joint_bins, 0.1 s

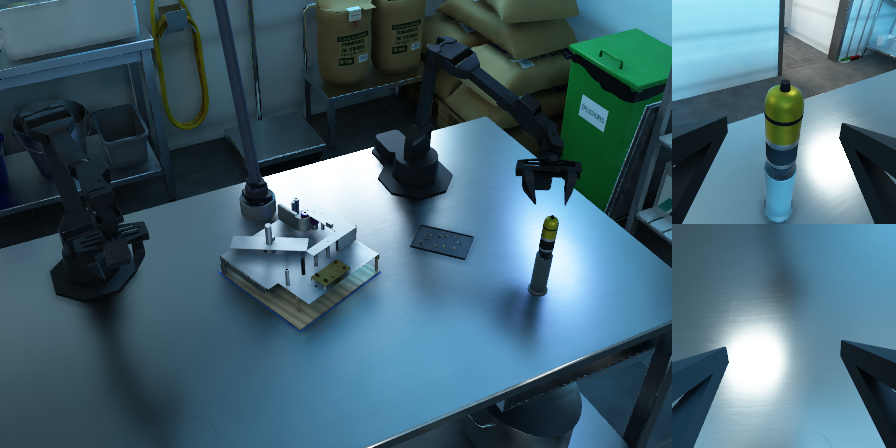R joints 10 -17 113 0 85 10, 322 -425 200, 0 0 -100, 1 100 0, 66. L joints -27 7 107 82 54 74, 553 536 229, 80 -49 -34, -52 -85 -1, 66. Camera 1635 -504 1308, -71 32 -63, 42 91 -1

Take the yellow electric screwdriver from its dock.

128 128 128 128 128 128 255 130 130 128 130 126 126 255
